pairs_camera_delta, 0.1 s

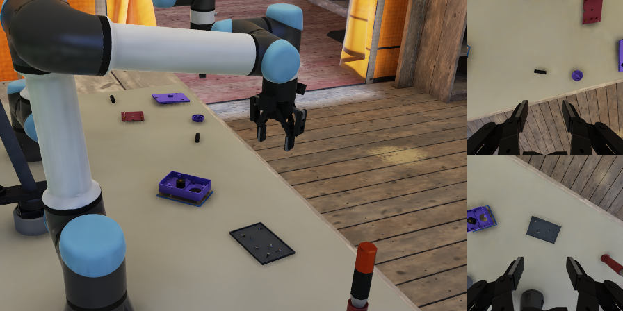R 94 -39 1388, -4 89 45, 79 31 -53, 66. L -101 -274 1937, -4 89 45, -13 -45 88, 53. Camera 876, 4 -89 -45

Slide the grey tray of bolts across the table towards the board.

R: position x=+4 y=+31 z=+3 rotation rx=+0.4 ry=-7.8 rz=-3.9 | L: position x=-5 y=+17 z=+47 rotation rx=+0.2 ry=+5.1 rz=+2.2
